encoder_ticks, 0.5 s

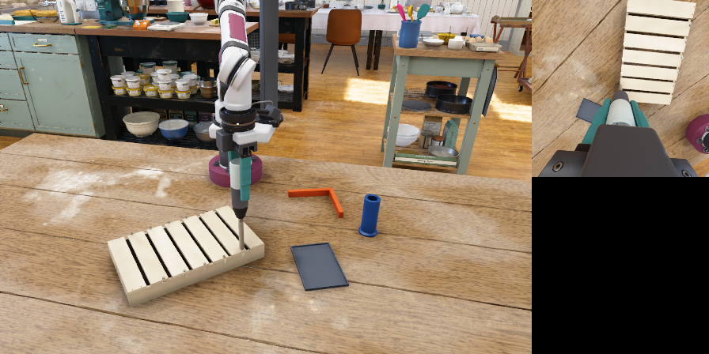R joints -19 29 87 -22 75 45, 417 142 958, 1 -1 -100, -73 -69 0, 35. Camera 1113 360 1376, -86 -20 -47, -23 97 0
1828,2382,3035,1797,2897,2565,35

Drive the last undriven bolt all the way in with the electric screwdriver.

1824,2374,3047,1799,2888,2572,1
